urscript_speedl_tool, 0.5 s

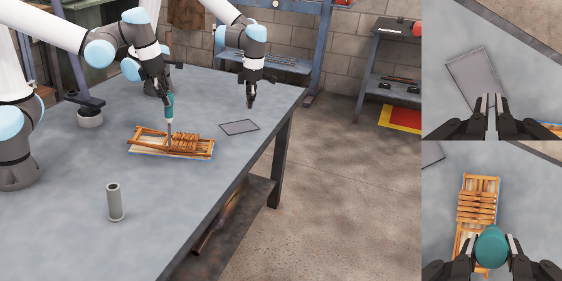R -133 540 1201, 31 95 1, -2 1 -100, 34. L 174 641 1397, -1 100 0, 4 0 -100, 8. Camera 772, 2 51 86, 100 -3 0

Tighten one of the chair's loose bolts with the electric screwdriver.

speedl(in_tool([-0.003, 0.000, 0.008, 0.00, 0.00, 0.00]), a=5) # right
rq_move(255) # right
speedl(in_tool([0.000, 0.000, 0.000, 0.00, 0.00, 0.00]), a=5) # left
rq_move(228) # left
